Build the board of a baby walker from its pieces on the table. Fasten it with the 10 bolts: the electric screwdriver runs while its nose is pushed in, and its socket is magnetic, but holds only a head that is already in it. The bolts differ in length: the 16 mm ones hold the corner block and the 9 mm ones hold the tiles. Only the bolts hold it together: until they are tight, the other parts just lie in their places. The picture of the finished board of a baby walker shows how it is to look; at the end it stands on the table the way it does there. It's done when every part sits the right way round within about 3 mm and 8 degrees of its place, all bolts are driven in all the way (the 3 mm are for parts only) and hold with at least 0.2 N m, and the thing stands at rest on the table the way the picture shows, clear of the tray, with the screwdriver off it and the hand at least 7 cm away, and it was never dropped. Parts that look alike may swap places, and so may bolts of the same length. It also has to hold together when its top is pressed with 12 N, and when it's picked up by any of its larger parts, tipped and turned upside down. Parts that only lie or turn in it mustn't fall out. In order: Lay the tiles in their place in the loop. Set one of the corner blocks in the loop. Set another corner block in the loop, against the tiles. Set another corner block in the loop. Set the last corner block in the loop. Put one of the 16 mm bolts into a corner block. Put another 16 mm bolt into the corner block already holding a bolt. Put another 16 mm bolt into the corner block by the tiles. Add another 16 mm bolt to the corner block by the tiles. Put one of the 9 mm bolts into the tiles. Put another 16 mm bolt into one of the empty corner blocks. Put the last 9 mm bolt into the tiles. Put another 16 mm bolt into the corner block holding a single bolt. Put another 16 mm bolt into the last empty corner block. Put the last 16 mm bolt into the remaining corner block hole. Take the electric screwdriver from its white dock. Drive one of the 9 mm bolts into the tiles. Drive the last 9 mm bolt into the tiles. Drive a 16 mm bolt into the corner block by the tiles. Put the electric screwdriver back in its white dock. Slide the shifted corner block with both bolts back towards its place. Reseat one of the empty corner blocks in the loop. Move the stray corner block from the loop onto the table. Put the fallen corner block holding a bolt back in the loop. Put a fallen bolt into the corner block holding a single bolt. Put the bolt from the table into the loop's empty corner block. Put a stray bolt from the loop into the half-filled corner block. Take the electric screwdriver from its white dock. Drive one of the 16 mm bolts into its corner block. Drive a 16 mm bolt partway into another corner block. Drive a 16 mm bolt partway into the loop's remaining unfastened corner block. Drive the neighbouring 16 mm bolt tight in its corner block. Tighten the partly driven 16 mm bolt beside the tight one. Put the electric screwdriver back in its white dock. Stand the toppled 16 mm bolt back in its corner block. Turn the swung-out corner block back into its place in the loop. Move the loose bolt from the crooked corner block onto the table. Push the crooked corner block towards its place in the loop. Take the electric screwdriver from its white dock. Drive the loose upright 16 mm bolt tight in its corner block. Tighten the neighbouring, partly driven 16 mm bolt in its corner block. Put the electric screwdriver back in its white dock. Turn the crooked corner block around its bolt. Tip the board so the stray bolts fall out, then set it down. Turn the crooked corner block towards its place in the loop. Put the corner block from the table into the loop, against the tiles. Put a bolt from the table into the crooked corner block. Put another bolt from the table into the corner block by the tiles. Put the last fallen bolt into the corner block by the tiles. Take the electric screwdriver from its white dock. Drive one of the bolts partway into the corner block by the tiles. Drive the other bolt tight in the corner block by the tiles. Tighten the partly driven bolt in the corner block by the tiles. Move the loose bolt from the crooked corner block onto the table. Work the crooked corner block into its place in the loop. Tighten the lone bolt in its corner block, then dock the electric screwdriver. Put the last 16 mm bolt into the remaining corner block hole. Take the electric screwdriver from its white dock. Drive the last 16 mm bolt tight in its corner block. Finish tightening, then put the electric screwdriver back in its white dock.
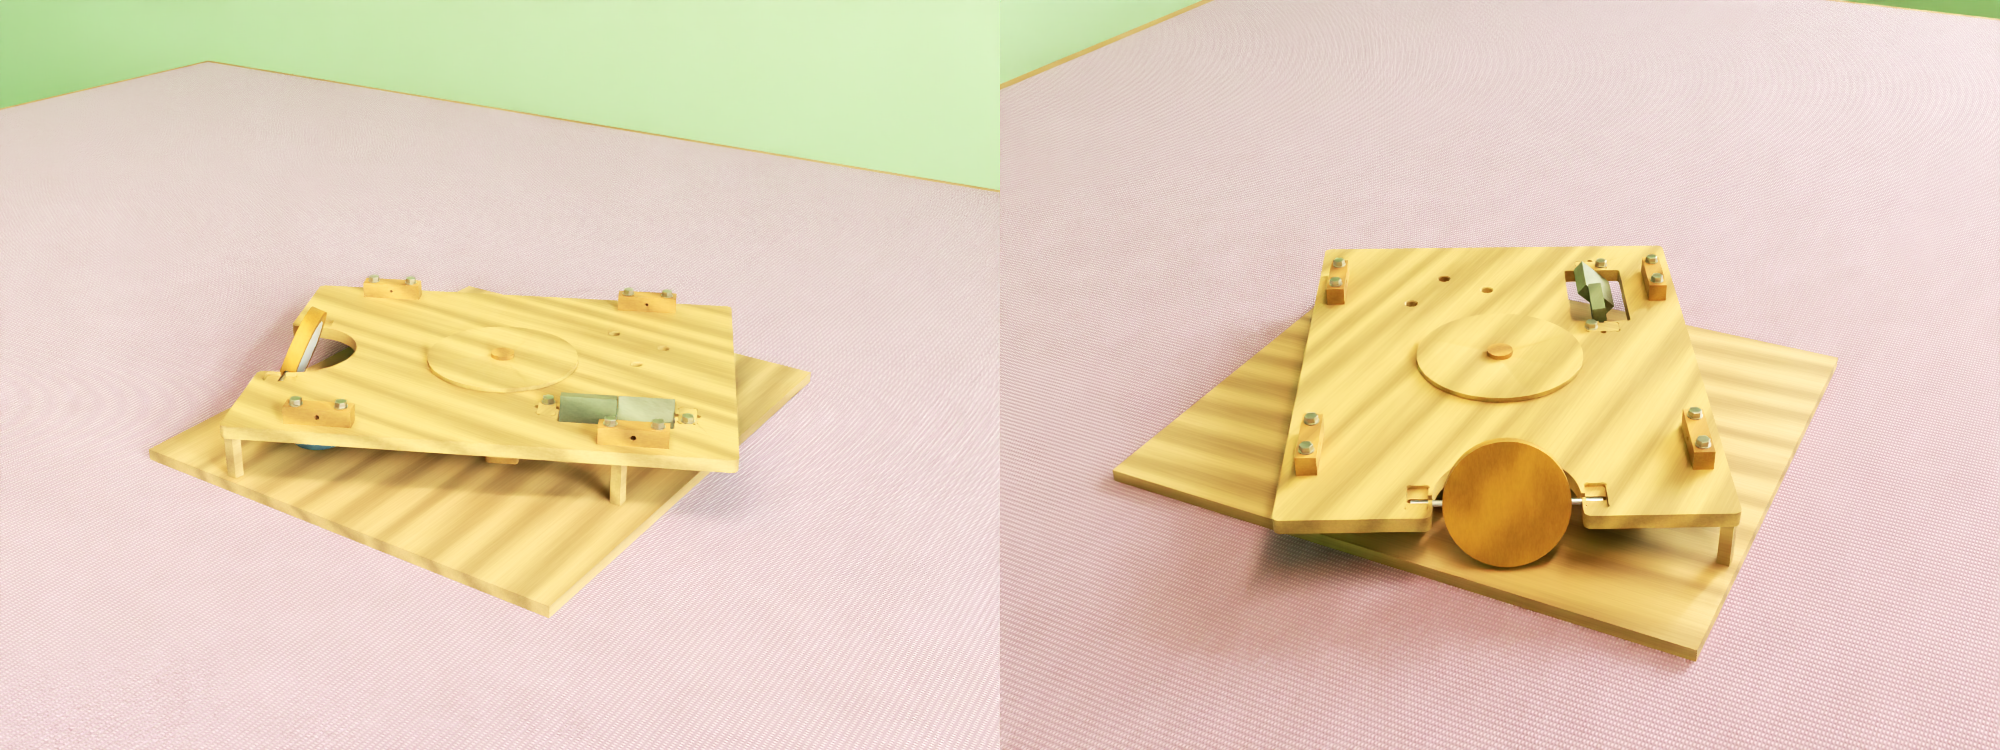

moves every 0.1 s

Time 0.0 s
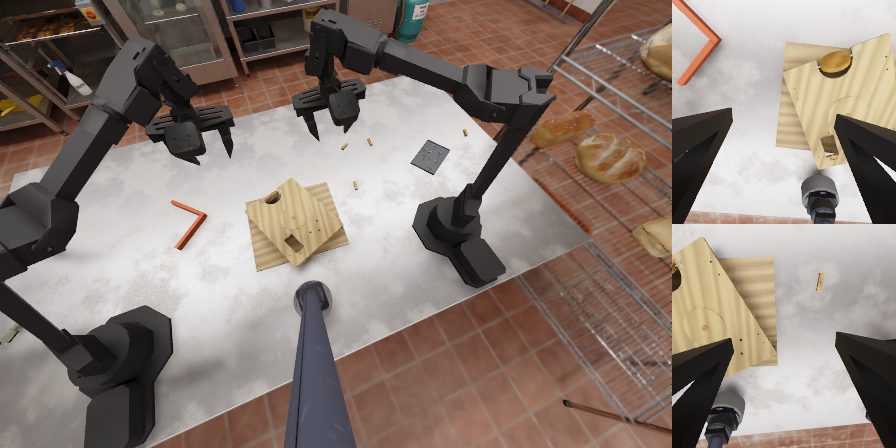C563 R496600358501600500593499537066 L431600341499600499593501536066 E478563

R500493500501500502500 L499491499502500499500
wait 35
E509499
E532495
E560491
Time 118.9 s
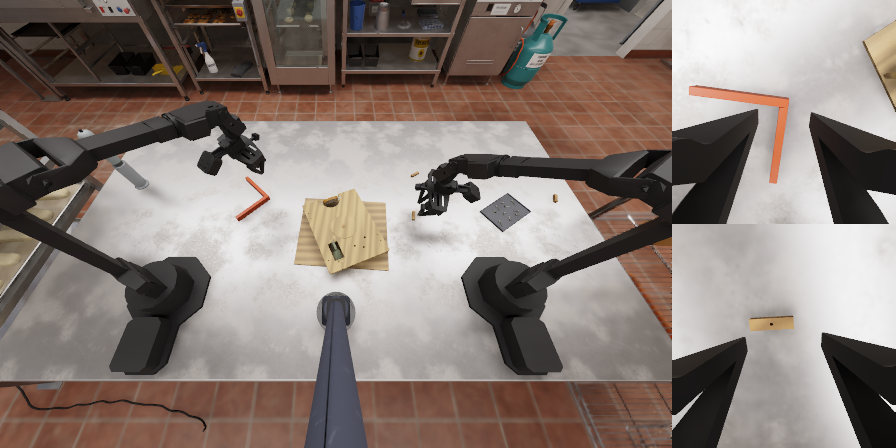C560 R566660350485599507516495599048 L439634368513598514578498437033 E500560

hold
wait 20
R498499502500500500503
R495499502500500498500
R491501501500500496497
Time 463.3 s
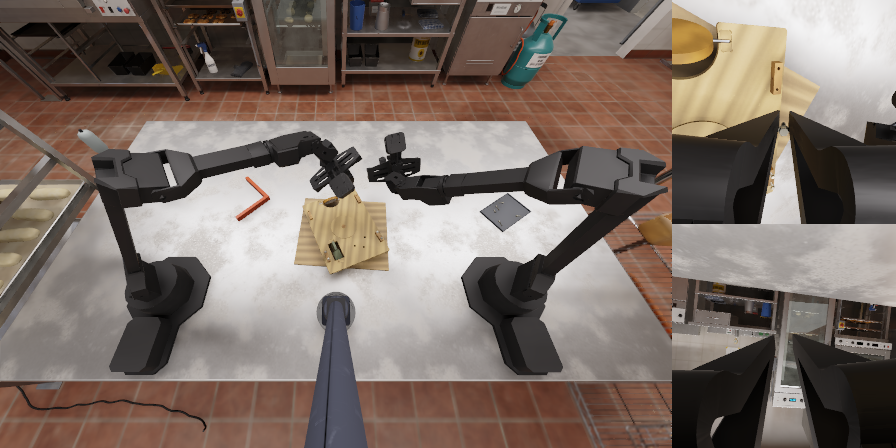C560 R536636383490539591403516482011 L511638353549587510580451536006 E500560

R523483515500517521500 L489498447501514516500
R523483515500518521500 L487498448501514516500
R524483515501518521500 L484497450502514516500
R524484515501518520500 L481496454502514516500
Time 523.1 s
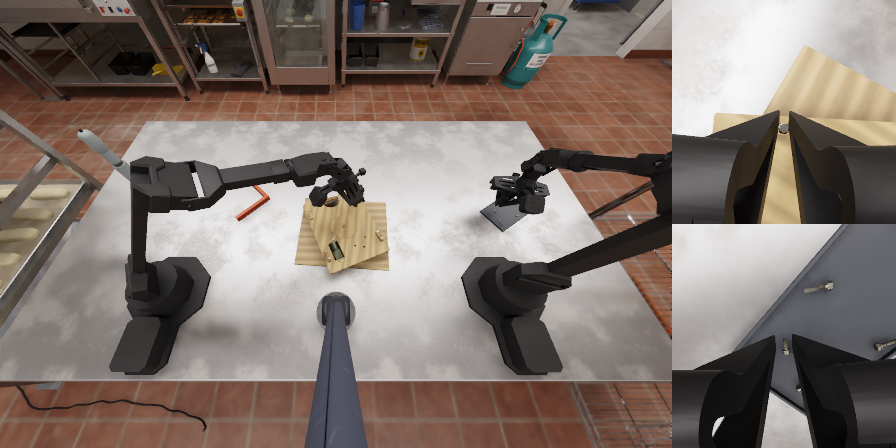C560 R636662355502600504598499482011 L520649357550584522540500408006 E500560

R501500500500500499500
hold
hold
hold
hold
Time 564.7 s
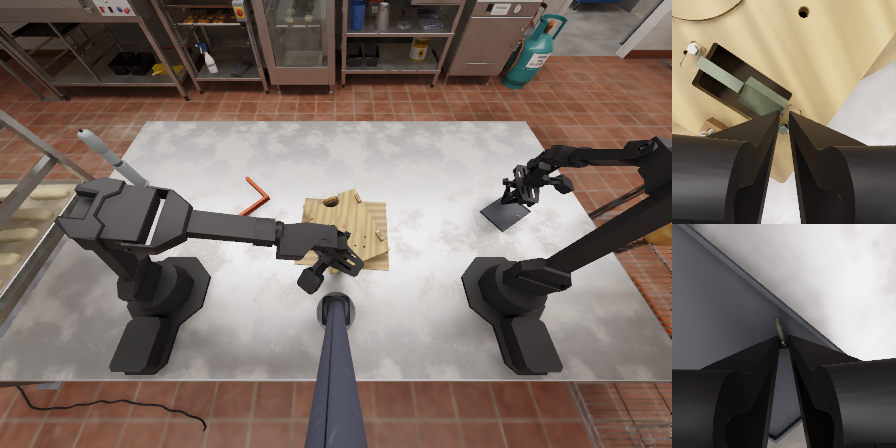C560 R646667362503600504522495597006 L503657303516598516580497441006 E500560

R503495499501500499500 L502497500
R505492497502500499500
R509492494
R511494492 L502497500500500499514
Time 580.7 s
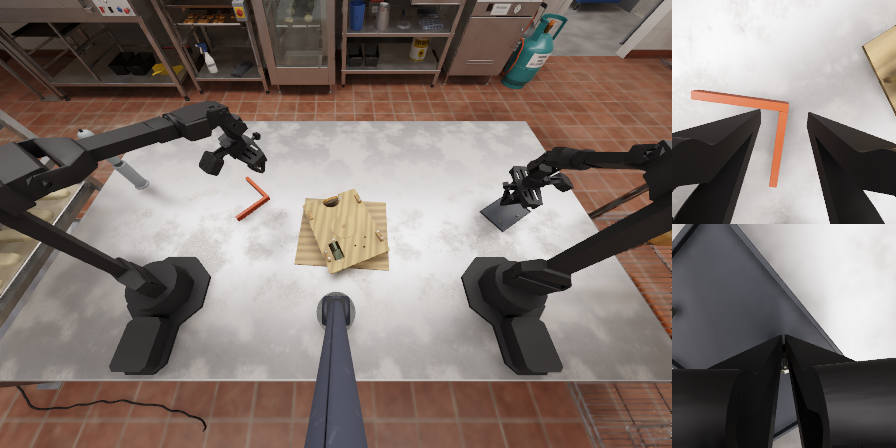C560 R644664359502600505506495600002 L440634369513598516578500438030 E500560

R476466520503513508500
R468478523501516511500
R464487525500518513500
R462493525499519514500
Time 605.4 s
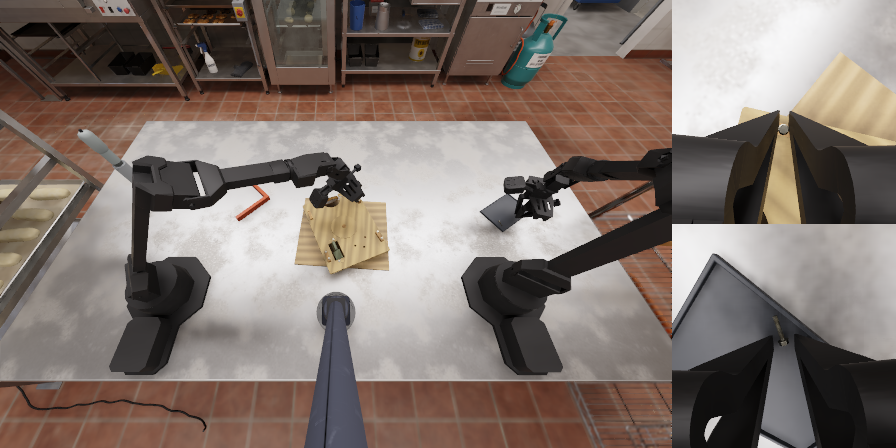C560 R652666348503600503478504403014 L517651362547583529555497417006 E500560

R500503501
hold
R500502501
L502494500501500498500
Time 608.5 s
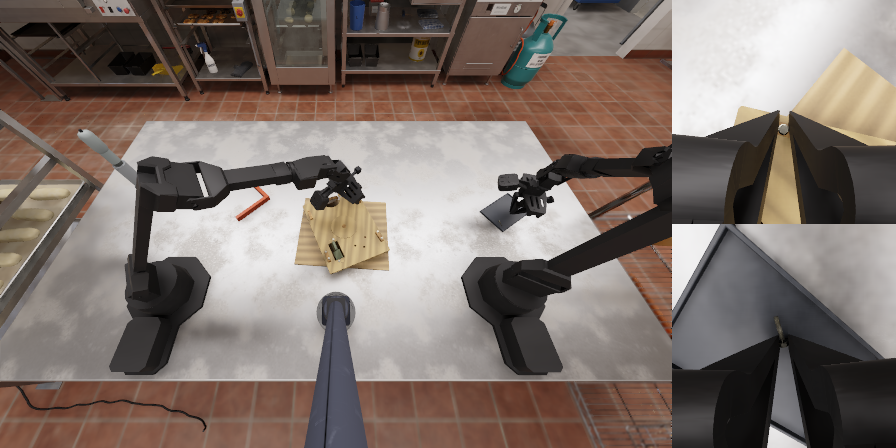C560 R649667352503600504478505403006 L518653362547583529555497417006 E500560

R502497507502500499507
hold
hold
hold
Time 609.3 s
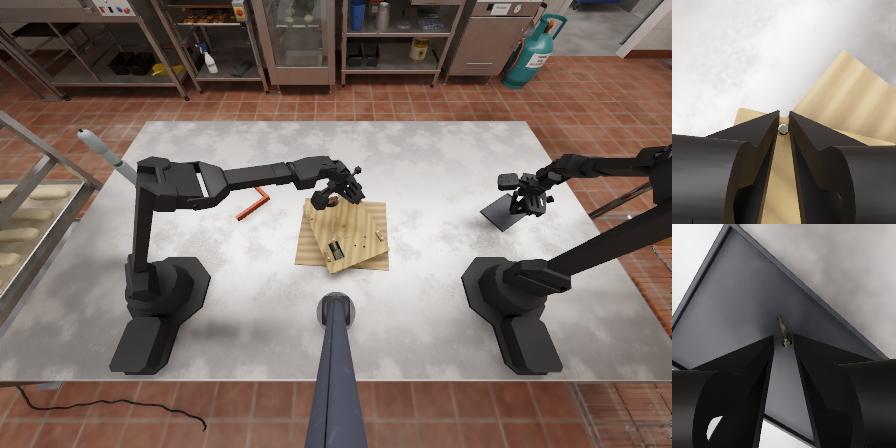C560 R649666352503600504477505403013 L518653363548583529555497417006 E500560

R502478505
R502475507
R502479507
hold
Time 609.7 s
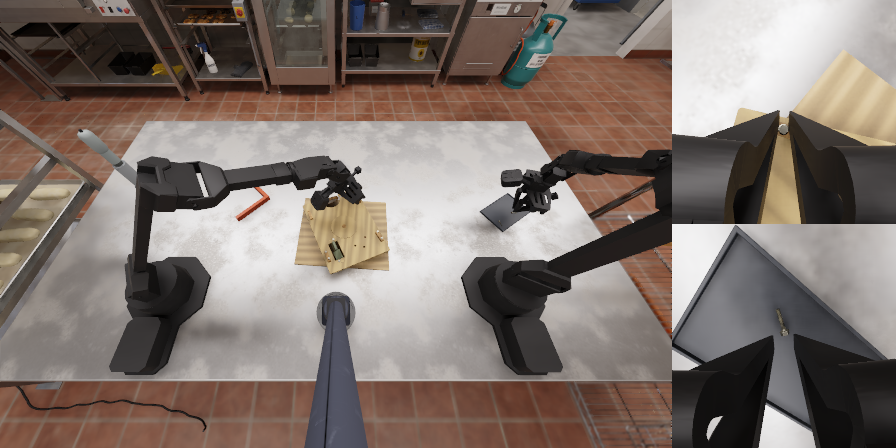C560 R649662352503600504477504403013 L518653363548583529555497417006 E500560

hold
hold
hold
hold
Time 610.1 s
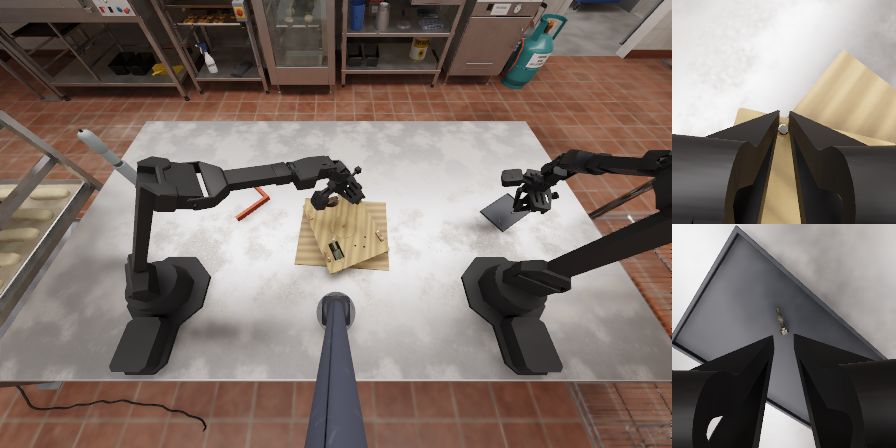C560 R649662352503600504478504403013 L518653363548583529555497417006 E500560

hold
hold
hold
hold
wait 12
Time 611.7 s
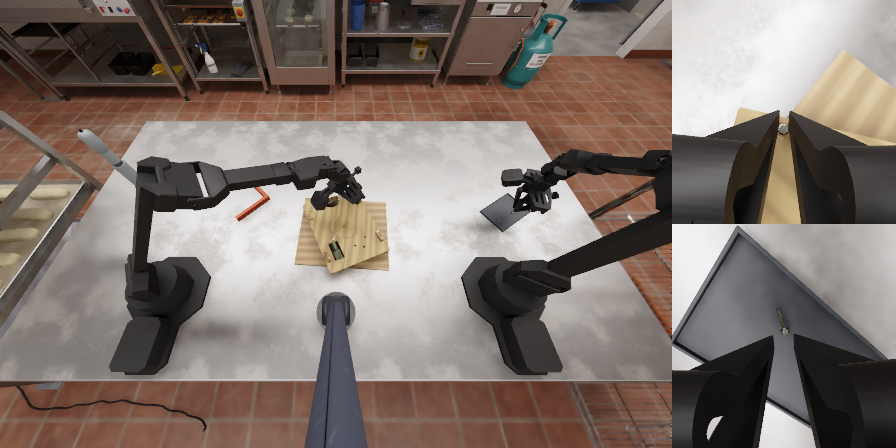C560 R649662352503600504478504403013 L518653363548583529555497417006 E500560

hold
hold
hold
hold
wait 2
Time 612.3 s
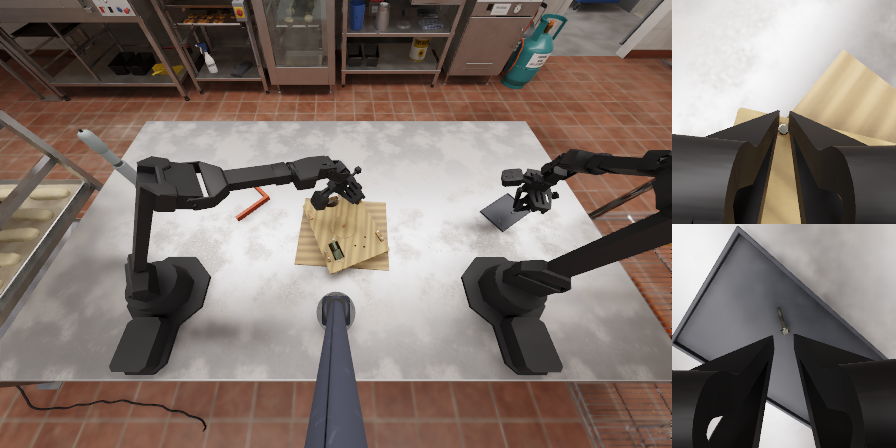C560 R649662352503600504478504403013 L518653362548583529555497417006 E500560

hold
hold
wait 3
R504493506503499499500 L502484501501500497500
R505495505502497499500 L504473503502500496500
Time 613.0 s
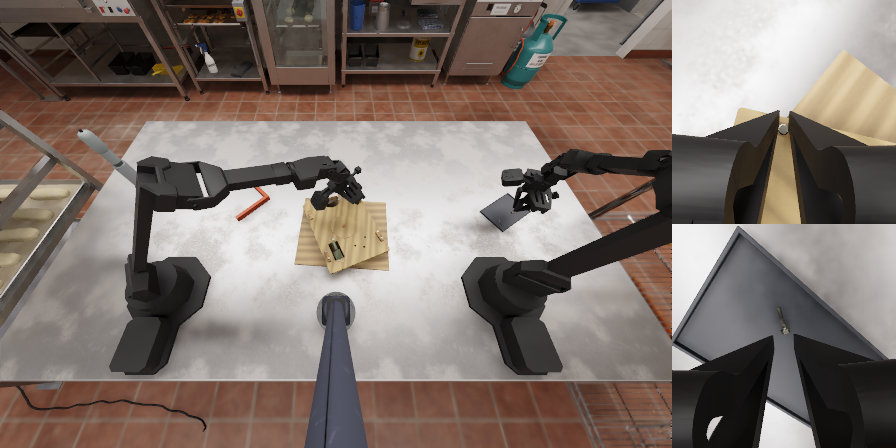C560 R649662352503600504478504403013 L518653362548583529555497417006 E500560

R508496504501495499500 L504469503503500495500
R510497503501493499500 L502470502
R511497502501493500500 L502470502503500495500
R511496502501493500500
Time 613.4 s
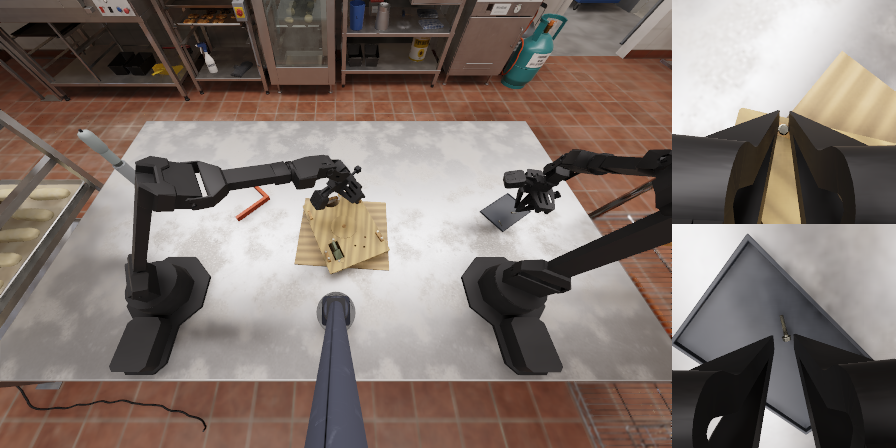C560 R651662352503600504485504401013 L518652362548583529555497417006 E500560

R510496503501494499500 L501481501502500497500
R509496504501494499500 L501490501501500498500
R508496504501494499500 L501494501
R508496504502495499500 L501494501501500498500
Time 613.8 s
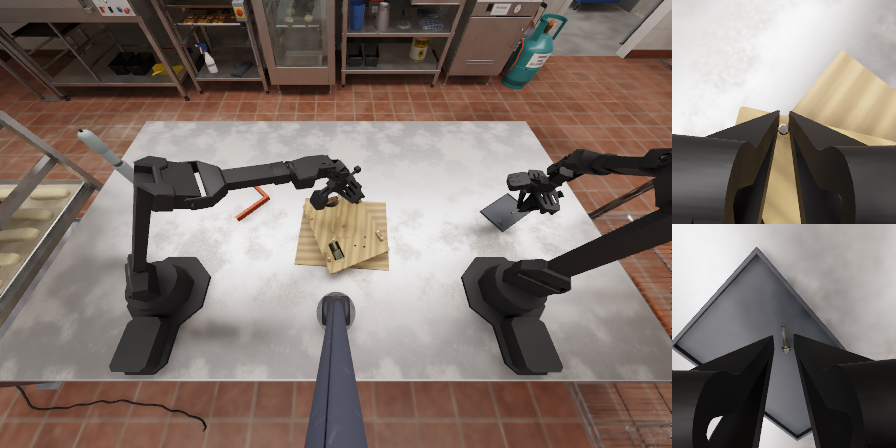C560 R653662351503600503493504400013 L518652362548583529555497417006 E500560

R507496504502497499500 L501495501
L501495501
hold
hold
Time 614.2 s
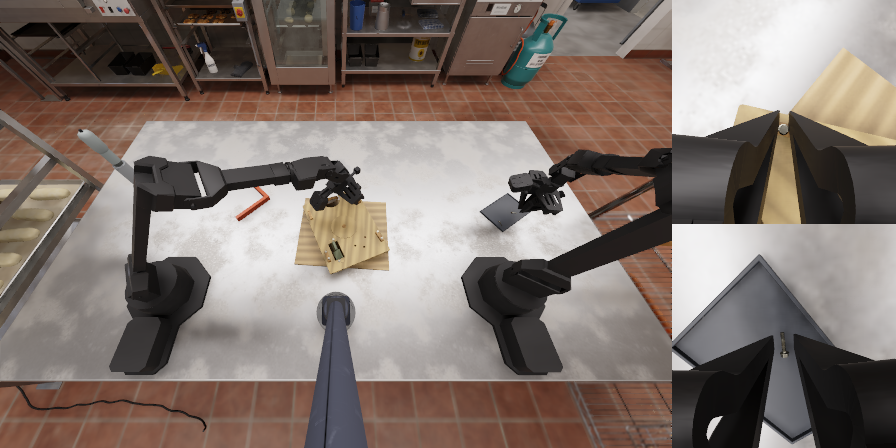C560 R653662351503600503496503400013 L517653362548583529555497417006 E500560

hold
hold
hold
hold
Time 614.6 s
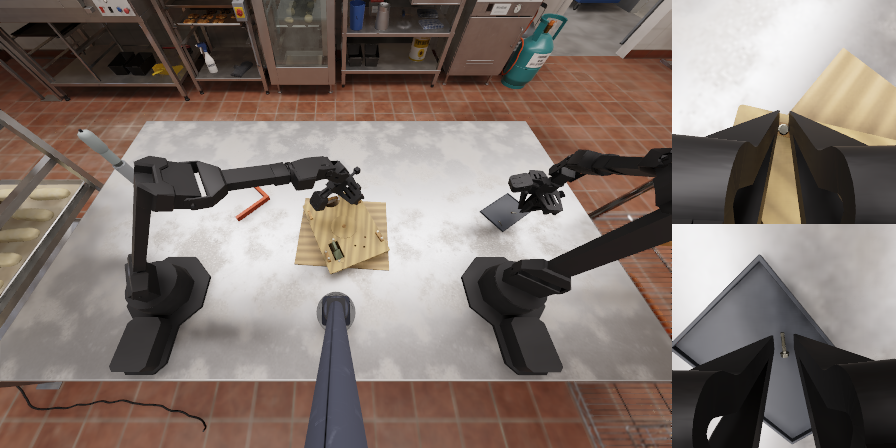C560 R653662351503600503496504400013 L517653362548583529555497417006 E500560

hold
hold
hold
hold
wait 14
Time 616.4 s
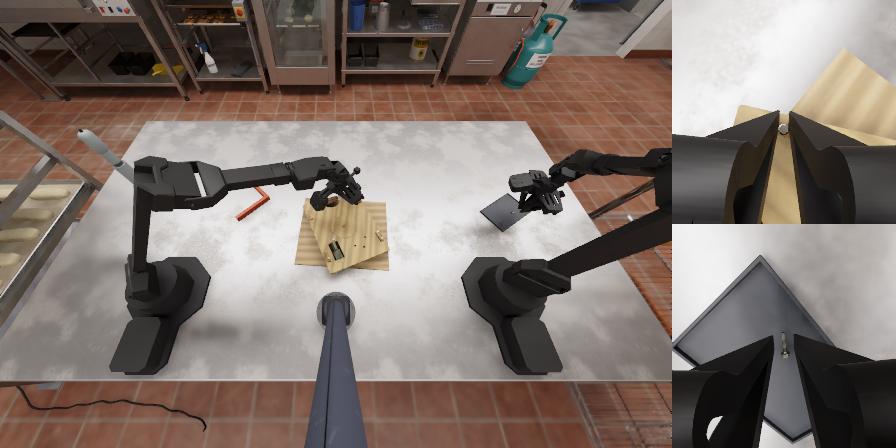C560 R653662351503600503496504400013 L517653362548583529555497417006 E500560

hold
hold
hold
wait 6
R502498503 L502490502501500498514
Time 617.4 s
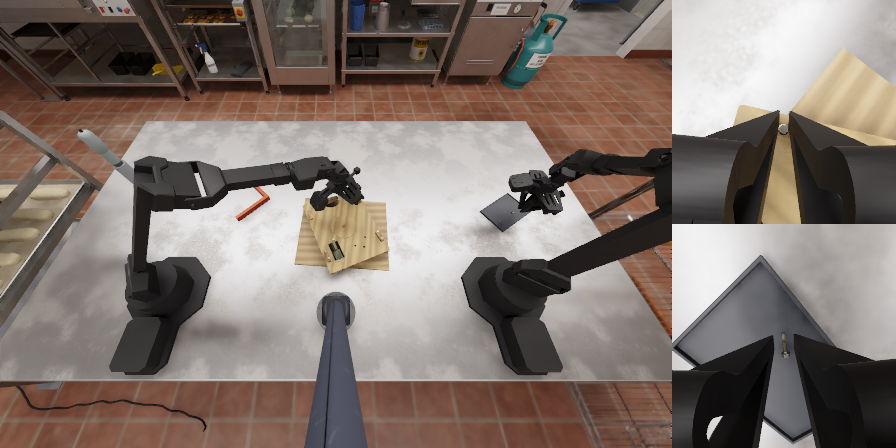C560 R654662351503600504496504400013 L517653362548583529555497417006 E500560

R501502501 L502485502501500497505
R500506499 L503483502
R500509498 L503482502502500497500
R500509499 L503476503502500496500
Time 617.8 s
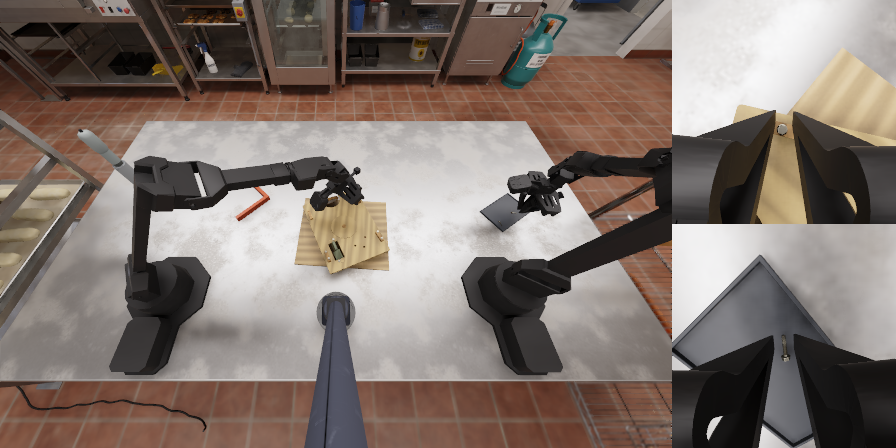C560 R654664351503600505496505400013 L517653362548583529555497417011 E500560

R501507500 L503466503503500495500
R501506501 L498456504502499496500
R501504501 L488447506502498497500
R501503500 L474444512501497499500
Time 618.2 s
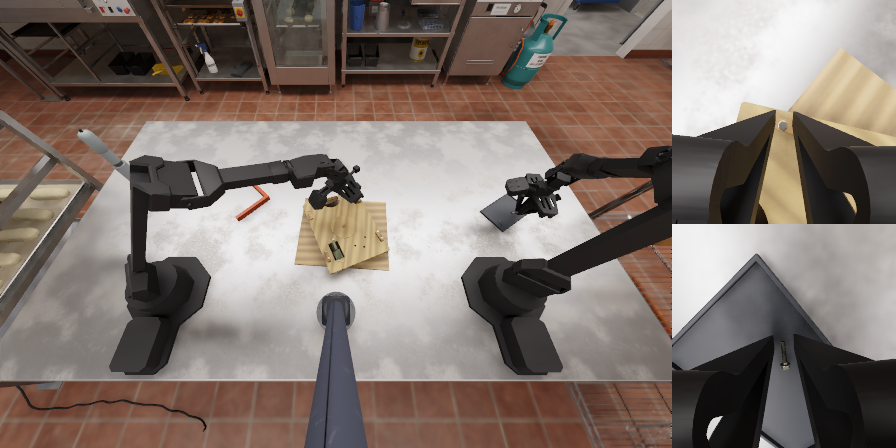C560 R654666351503600505496505400013 L516650362547583529556497417011 E500560

R501502500 L458448519500495501500
R501502500 L445458524499493503519
R501503500 L438466527498492504500
L436471524498492505500
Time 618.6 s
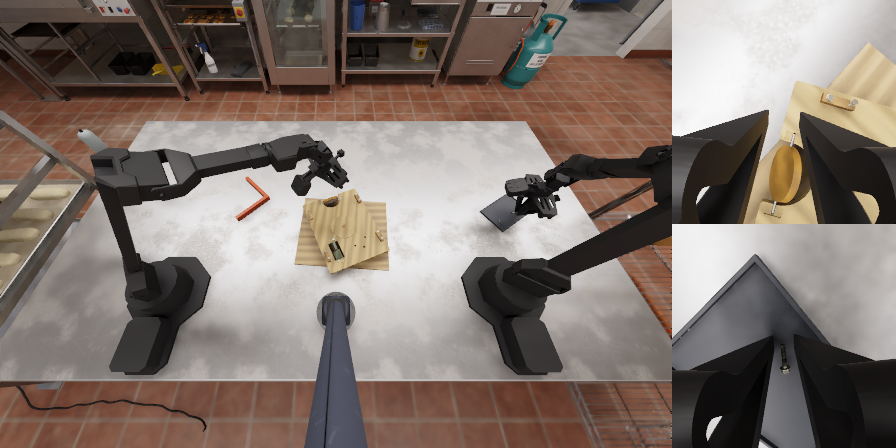C560 R654667351503600505496505400013 L501641368541586529561498420024 E500560

L436474519497492505500
R500502500500500500487 L436475514497492505500
L435475509497493505500
L434476506496493505500
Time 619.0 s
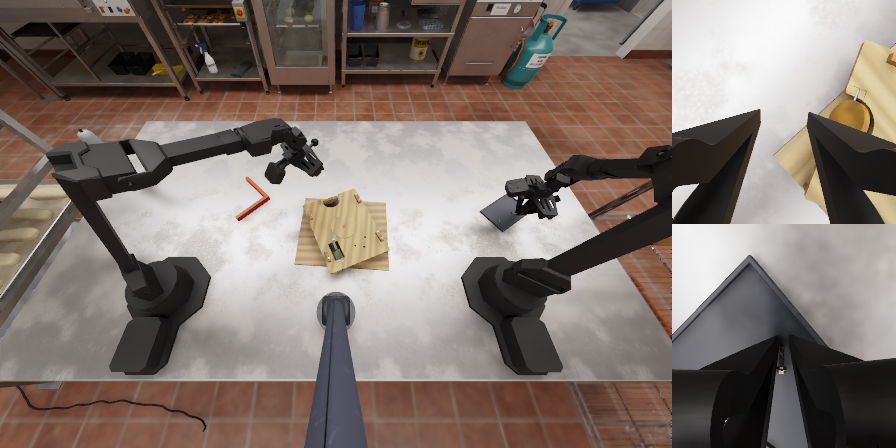C560 R654667350503600504495504400002 L481639373531591527567500426030 E500560

L433478502496493505500
L433480499495492505500
L434481495495492505500
L438482492495493504500
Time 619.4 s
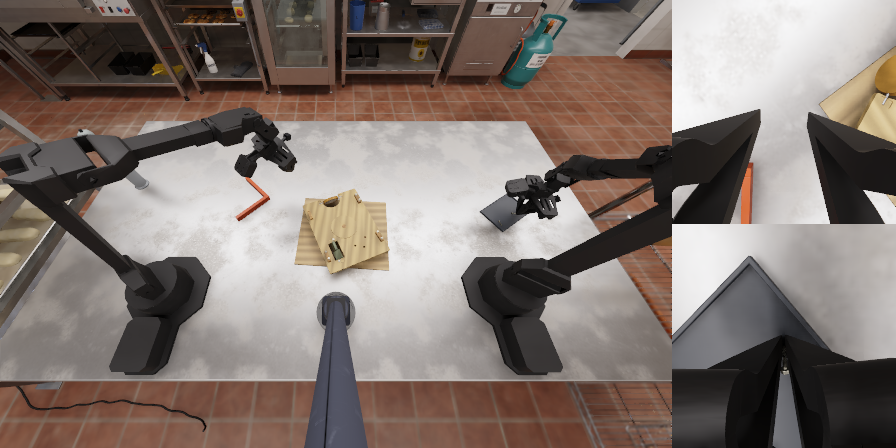C560 R654667350503600504495504400002 L459636374521595523573500432030 E500560

L443484490495493503500
L453485490496494502500
R500502503 L465487492497496501500
L478488494499498501500
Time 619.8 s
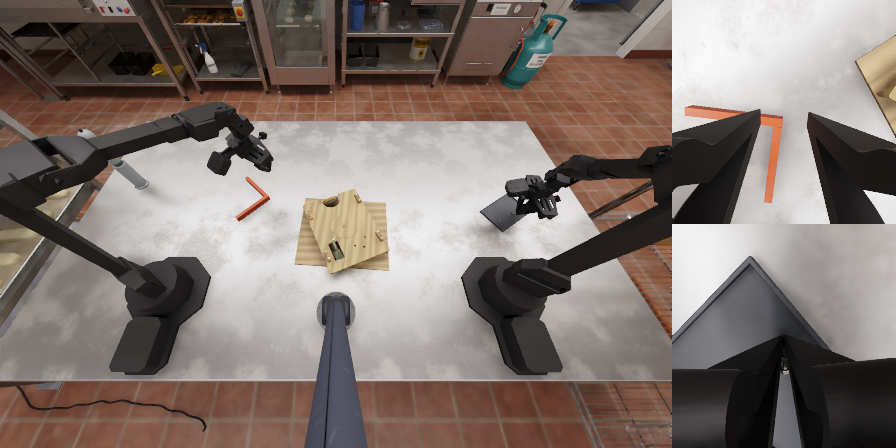C560 R654667350503600504495504400002 L443635371515597517578500437030 E500560

L488489496
hold
hold
hold
hold
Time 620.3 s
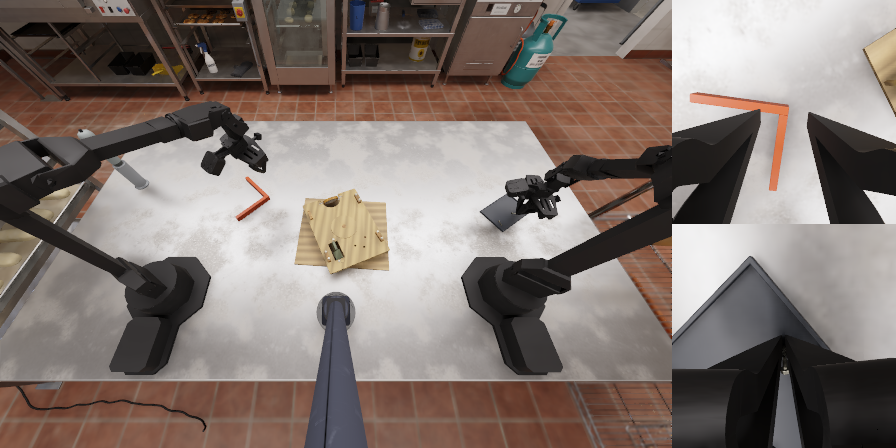C560 R654667351503600504495504400002 L440635370513598516578499438030 E500560

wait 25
R501496504
R504485505502500499500
R501473510504499499500
R495462517506499500500
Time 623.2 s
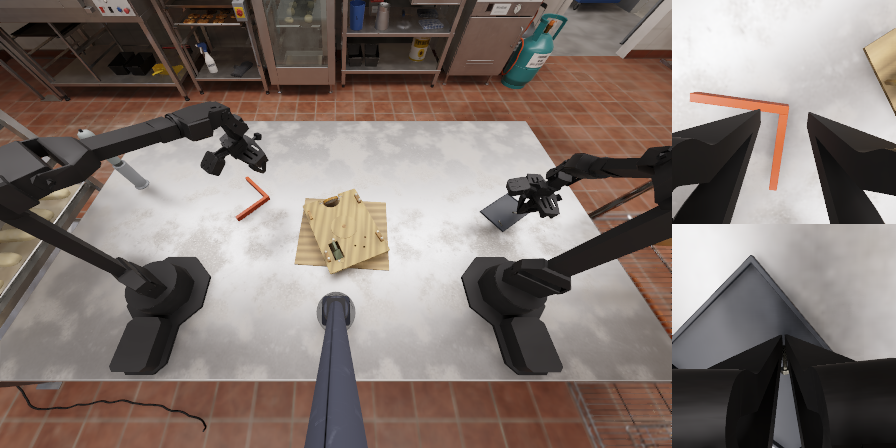C560 R654664351503600504495504400002 L440635370513598516578499438030 E500560

R484460527507498503500
R470469535508496506500
R459479542508494509500
R453484547510494510500
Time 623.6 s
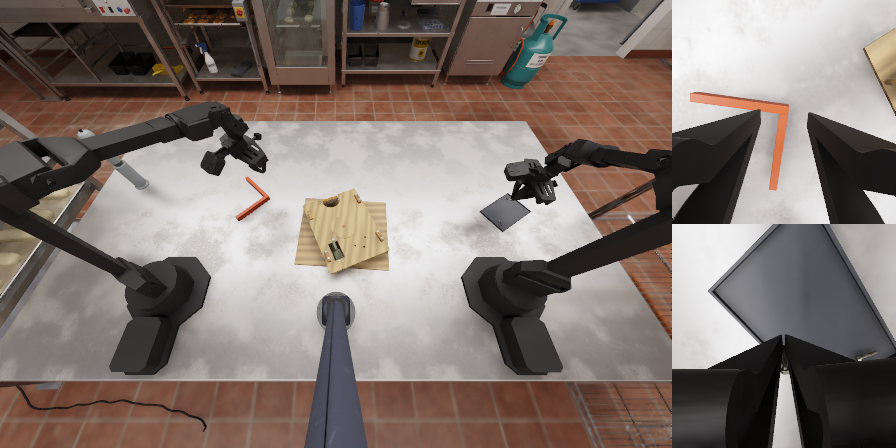C560 R644656360495599510499510401002 L440635370513598516578499438030 E500560

R449487547509494511500
R445489545509494512500
R443489542508494512500 L503490503503500498500
R441490539508494512500 L510492506
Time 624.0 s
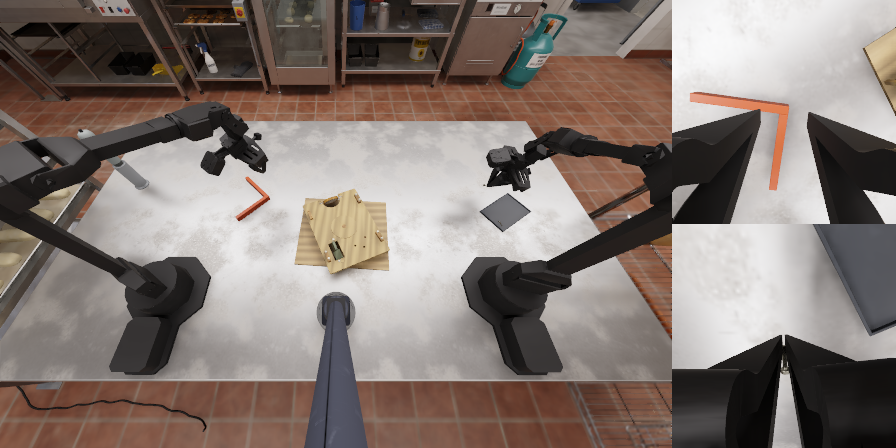C560 R626655373481597517504518402002 L440635370513598516578499438030 E500560

R440489537508495512500 L520493510505502496500
R439488535508495512500 L532491514507503495500
R438487532507495513500 L544489516509505493500
R437486528506495513500 L553486517510506492500
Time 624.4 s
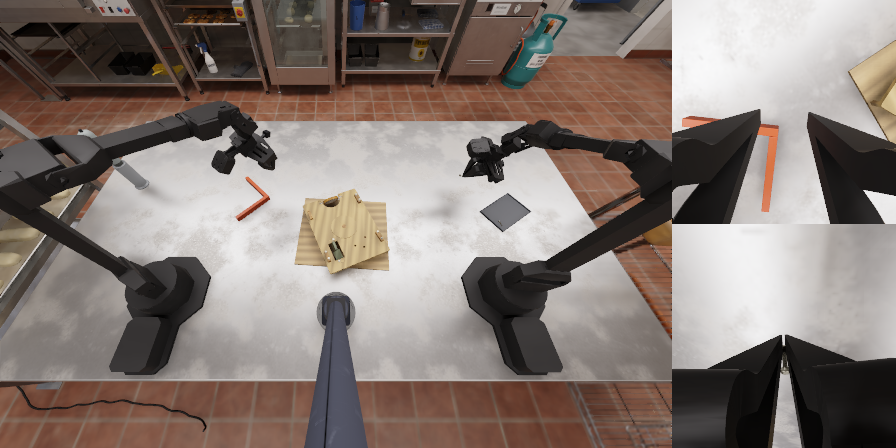C560 R607653382467592520507524403002 L449634373518596520576500435030 E500560

R437485525506495513500 L560483517511507491485
R437485523505495513500 L564482515511507490500
R436484520505495513500 L567481512511507489500
R435484518505495513500 L568480509511507489500
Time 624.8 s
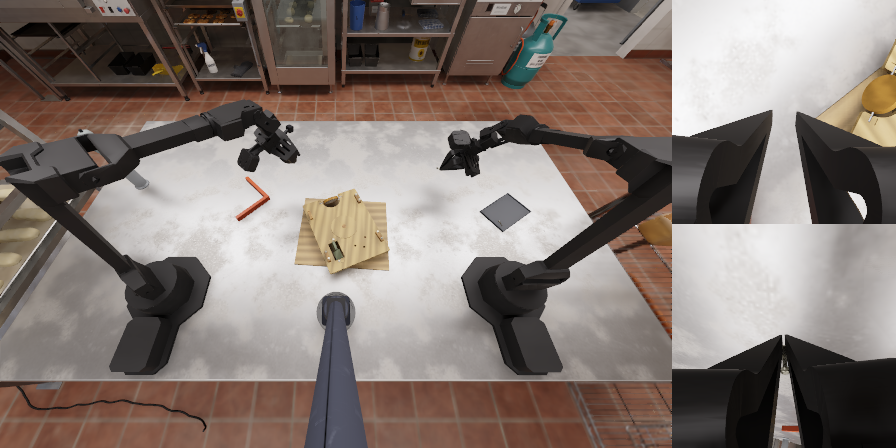C560 R587650387453586520508527404002 L468631377528592528571500430015 E500560

R434484514504495514500 L568481505510507488500
R433484512504495514500 L567481502510507488500
R433483508503495514500 L566482499510507488500
R432482506502495514500 L566481496509506487500
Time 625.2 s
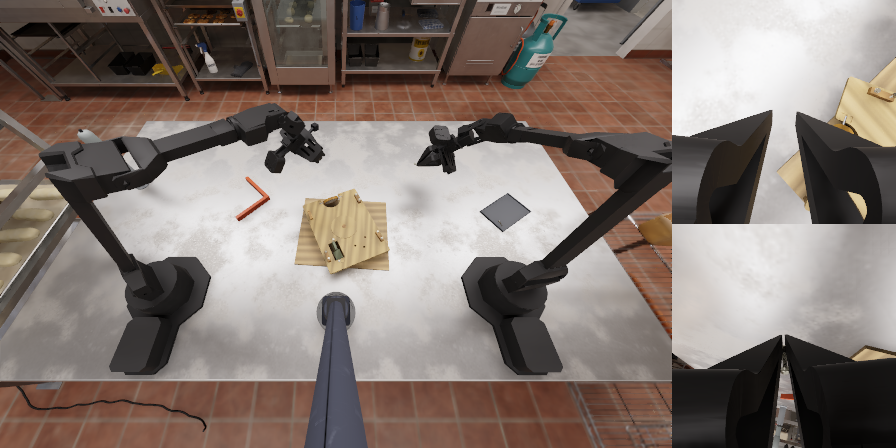C560 R566647388440578518510530405002 L488628377540585533565499424015 E500560

R432482502502495514500 L565482493509506487500
R432481499501496514500 L563485493508506488500
R432480496501496513500 L556489495507506490500
R432480494500496513500 L545495498505504492500
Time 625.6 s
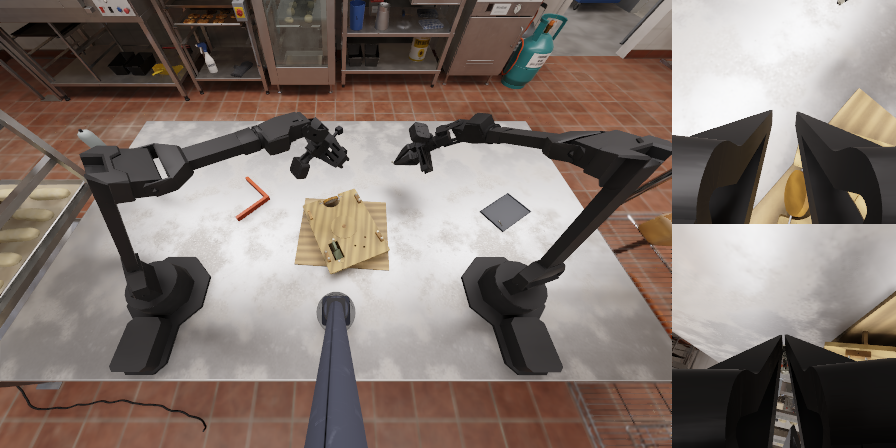C560 R545644387429569514511530405002 L507628374551579535560497420015 E500560

R432480491499496513500 L532498502504502494500
R434481489499496514500 L522499505
R439482487499496513500 L514496506
R447483488499497512500 L509493505
